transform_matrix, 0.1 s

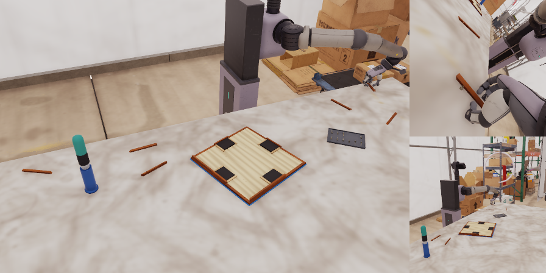R 494 -291 -3, -1 2 -100, -95 32 2, 11, tips 14 23 90, 15 55 91, 6 37 62, -9 34 55. Base. Camera -863 -1484 914, 28 74 -61, 93 -36 0
matrix: -0.322 -0.947 -0.009 0.494 -0.947 0.322 0.021 -0.291 -0.017 0.015 -1.000 -0.003; gripper: 0.011; thumb: 0.014 0.023 0.090; index: 0.015 0.055 0.091; middle: 0.006 0.037 0.062; ring: -0.009 0.034 0.055
base: 0.000 0.000 0.000

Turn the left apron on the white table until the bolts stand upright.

matrix: -0.322 -0.947 -0.005 0.493 -0.947 0.322 0.011 -0.292 -0.009 0.008 -1.000 -0.005; gripper: 0.007; thumb: 0.014 0.026 0.090; index: 0.015 0.053 0.091
